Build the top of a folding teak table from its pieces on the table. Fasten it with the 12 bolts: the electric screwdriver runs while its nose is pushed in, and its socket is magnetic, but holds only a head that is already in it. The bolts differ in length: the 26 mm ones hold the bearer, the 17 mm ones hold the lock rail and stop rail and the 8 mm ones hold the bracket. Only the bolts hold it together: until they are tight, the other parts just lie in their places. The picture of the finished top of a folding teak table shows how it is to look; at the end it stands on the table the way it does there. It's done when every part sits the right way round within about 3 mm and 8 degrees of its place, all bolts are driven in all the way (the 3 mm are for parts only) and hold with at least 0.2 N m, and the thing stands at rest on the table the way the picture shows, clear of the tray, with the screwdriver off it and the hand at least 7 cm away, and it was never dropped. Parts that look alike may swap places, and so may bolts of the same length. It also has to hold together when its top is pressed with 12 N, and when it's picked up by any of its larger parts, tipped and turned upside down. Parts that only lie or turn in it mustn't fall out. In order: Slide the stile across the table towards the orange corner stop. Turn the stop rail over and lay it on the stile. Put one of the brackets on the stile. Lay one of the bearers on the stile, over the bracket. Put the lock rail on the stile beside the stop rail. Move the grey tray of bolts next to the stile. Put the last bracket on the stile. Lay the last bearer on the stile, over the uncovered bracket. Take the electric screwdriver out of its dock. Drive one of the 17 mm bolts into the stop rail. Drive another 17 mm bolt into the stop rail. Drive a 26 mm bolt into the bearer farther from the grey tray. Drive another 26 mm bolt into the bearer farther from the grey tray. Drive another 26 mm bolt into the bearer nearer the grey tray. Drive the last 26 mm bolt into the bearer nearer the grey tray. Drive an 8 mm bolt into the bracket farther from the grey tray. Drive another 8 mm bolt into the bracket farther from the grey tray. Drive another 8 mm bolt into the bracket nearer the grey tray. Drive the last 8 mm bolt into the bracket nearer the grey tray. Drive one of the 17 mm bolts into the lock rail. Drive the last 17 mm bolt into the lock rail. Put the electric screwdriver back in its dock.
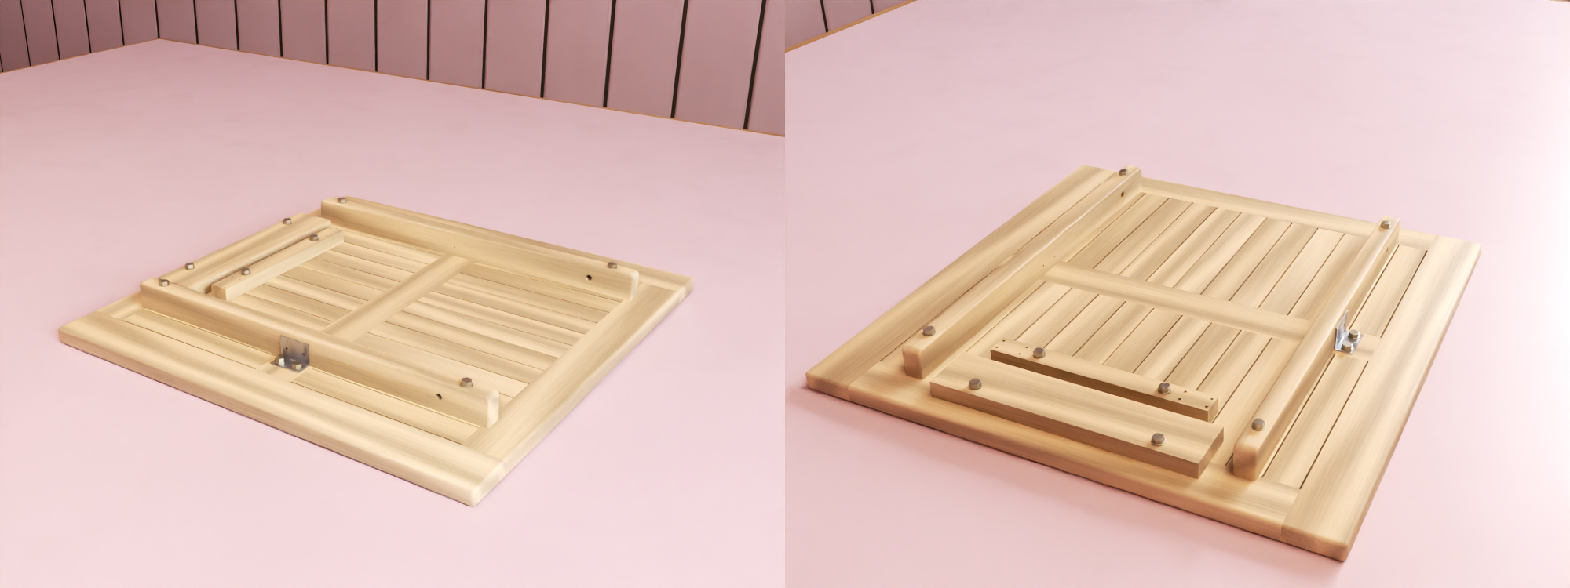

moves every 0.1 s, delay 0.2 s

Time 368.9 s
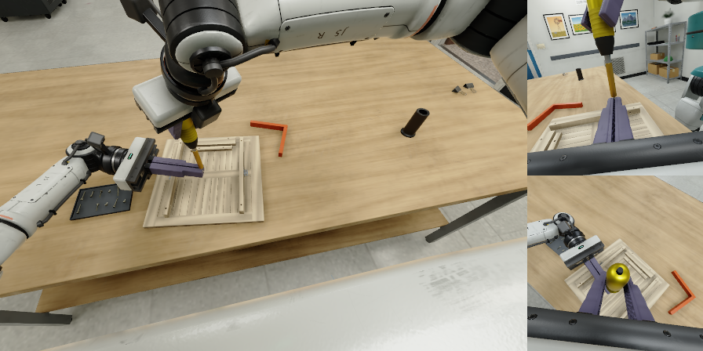C555 R463574329460582542573501568033e564518314 L466608327599513495494500400002e399577258 E488555

R500499499
hold
hold
hold
hold
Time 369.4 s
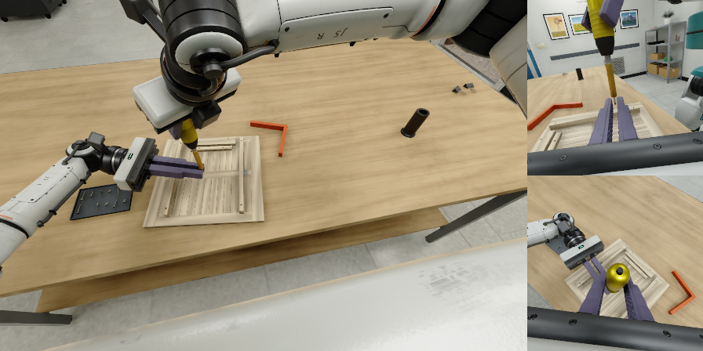C555 R463575329460582542573501568033e564518314 L466608327599513494494500400009e399577258 E488555

hold
hold
L499500500
L497500500
L491500500501500500500
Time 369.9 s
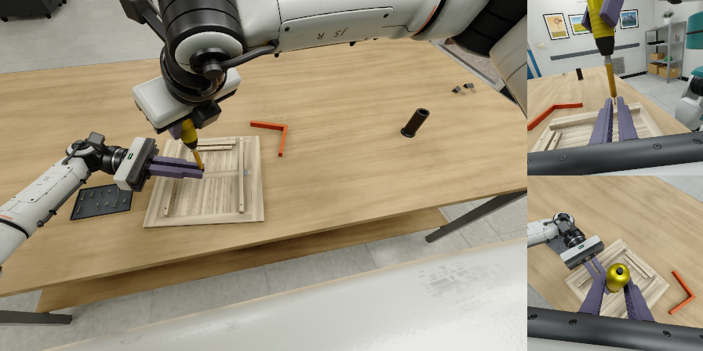C555 R463575329460582542573501568033e564518314 L466608327599513494494500400009e399577258 E488555

R500500501 L482500500502500502500
R497501508 L474501500505501506500
R492504520 L469503499511502511500
R488508531 L466505500516504515500
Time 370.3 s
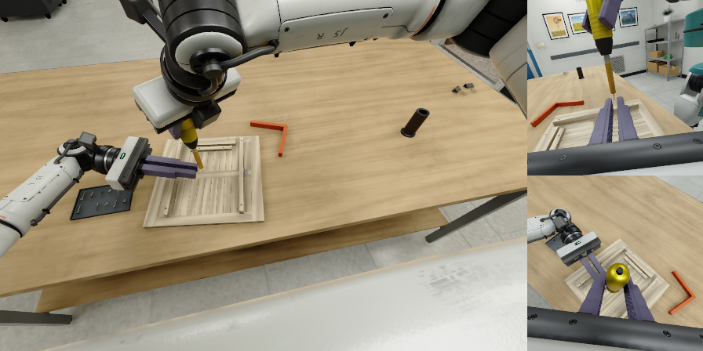C555 R463575329460582542573501568033e564518314 L462608327599514495495501400009e399576258 E488555

R485513540 L464508501518506518500
R483514545 L464509501519508519500
R482514546501501501500 L464510500518509520500
R481512545 L464510499517510520500
